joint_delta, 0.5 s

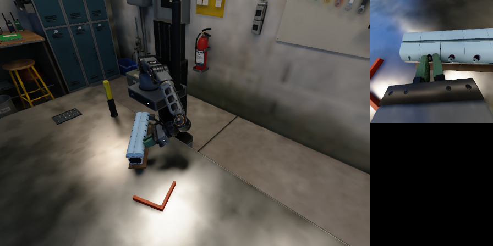R joints -64 74 40 -59 87 -66, 468 473 857, 71 -52 -48, -58 -81 2, 11. Torso joints 430. Base. Camera 835 1017 1476, -60 -51 -62, -66 75 2

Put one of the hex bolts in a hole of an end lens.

R504450551522493504499 B500500500
